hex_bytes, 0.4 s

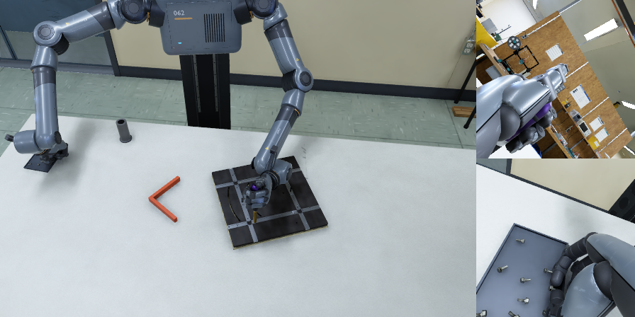R -684 1085 1020, -23 97 1, 41 8 91, 0, tips 17 36 107, 25 56 109, 6 43 75, -13 41 66. L -4 904 721, -92 -23 -32, -36 20 91, 0, tips 70 -93 79, 25 -47 84, 6 -37 74, -13 -38 73. Base. Camera 1087, 0 73 69, 100 0 0

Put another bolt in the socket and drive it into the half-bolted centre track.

800800800800800800FFF80D82A8017FC7D2802800800800800800800800800800800800800FFF800800800800800800800800800800800800800800800
